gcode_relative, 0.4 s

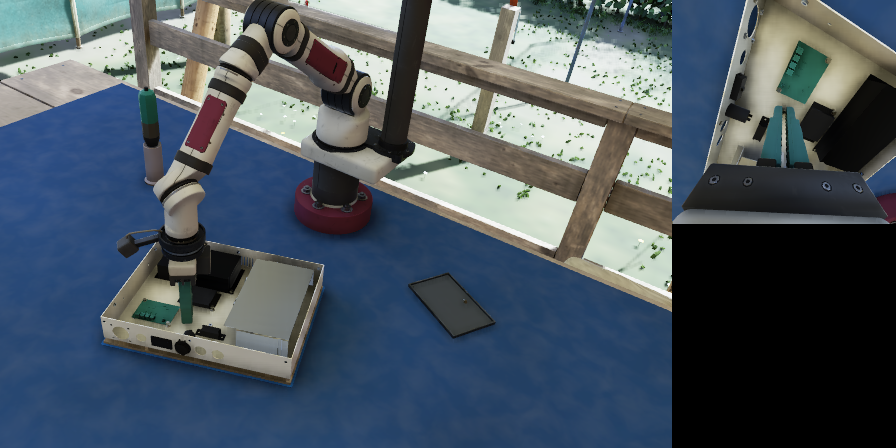R 448 -3 31, 0 -1 -100, -75 -66 1, 5. Camera 969 546 768, -71 -39 -58, -54 84 9

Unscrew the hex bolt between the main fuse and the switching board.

G91 G1 X0.3 Y0.0 Z0.2 A0.0 B0.0 C0.0 S14.7
